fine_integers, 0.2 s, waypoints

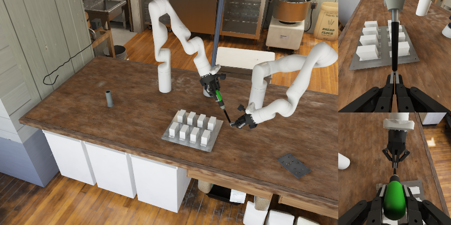R 394 128 272, 8 50 -86, 99 -11 3, 34. L 415 246 112, -13 -74 -66, -99 17 1, 2. Camera 1689 368 1190, -72 -30 -62, -36 93 -3
39415,12772,27193,-20475,-18424,-5786,3431,41491,24629,11234,15477,-18325,6925,151

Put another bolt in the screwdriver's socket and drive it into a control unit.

39328,12838,27193,-21633,-16713,-5449,2451,41480,24531,11381,15442,-18306,6949,0
